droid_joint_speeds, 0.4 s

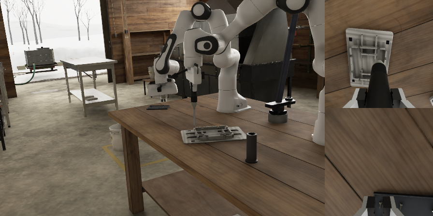R joints -59 14 17 147 22 28 65, 386 -626 73, 9 25 -96, 79 -61 -9, 10. L joints 27 17 22 111 -10 51 33, 481 -88 240, 3 -1 -100, -35 -94 0, 32. Camera 1281 1202 523, -42 -87 -24, -89 45 -6

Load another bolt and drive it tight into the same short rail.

[0.41, 0.25, -0.58, -0.18, -0.79, -0.37, 0.72, 0.88, 0.00, 0.01, 0.00, 0.01, -0.01, -0.03, 0.01, 1.00]
